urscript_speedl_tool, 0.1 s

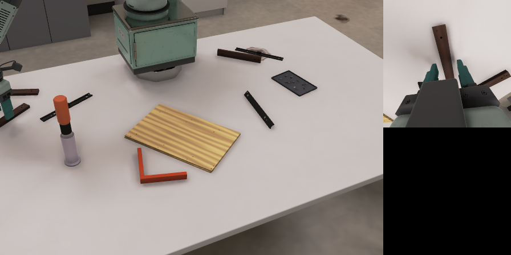R -594 848 1120, 0 100 0, -87 0 49, 48. Camera 884, 1 63 78, 100 -2 0

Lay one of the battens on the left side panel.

speedl(in_tool([-0.007, -0.002, 0.050, 0.00, 0.00, 0.00]), a=5)
rq_move(123)
